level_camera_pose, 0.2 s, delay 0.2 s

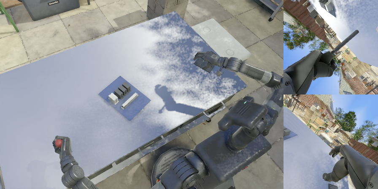R 416 987 811, -30 91 30, -64 -42 64, 66, tips 15 6 124, 24 87 125, 6 87 125, -10 41 66, -21 40 59. L -391 952 280, -93 9 36, -37 -13 -92, 0, tips 35 -61 104, 19 -35 71, 6 -34 71, -9 -30 68, -21 -28 66. Base. Camera 1244, 4 87 50, 100 -4 0
R604747453470591530436458564066t500500500i500500500m500500500r500500500l500500500 L402738320407509536463487408000t500500500i500500500m500500500r500500500l500500500 B500500500

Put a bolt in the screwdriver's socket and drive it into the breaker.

Ri500499500m500499500r500500499 L420738338410510542457487411000t499496498i499491484m499490481r499491479l498488478
